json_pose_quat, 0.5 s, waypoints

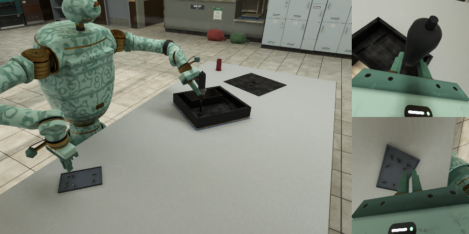R 414 -415 812, -12 12 -99, -99 7 12, 9. L 647 223 913, 73 -13 -67, -19 -98 -2, 35. Base. Camera 1088 -805 1407, -43 75 -50, 87 50 0
{"right": {"position": [0.414, -0.415, 0.812], "rotation": [0.003, 0.677, -0.731, -0.083], "gripper": 0.009}, "left": {"position": [0.647, 0.223, 0.913], "rotation": [0.031, 0.909, -0.091, 0.407], "gripper": 0.035}, "base": [0.000, 0.000, 0.000]}

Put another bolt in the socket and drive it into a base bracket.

{"right": {"position": [0.421, -0.415, 0.812], "rotation": [0.020, 0.360, -0.932, -0.047], "gripper": 0.010}, "left": {"position": [0.646, 0.223, 0.914], "rotation": [0.032, 0.907, -0.089, 0.409], "gripper": 0.026}, "base": [0.000, 0.000, -0.001]}
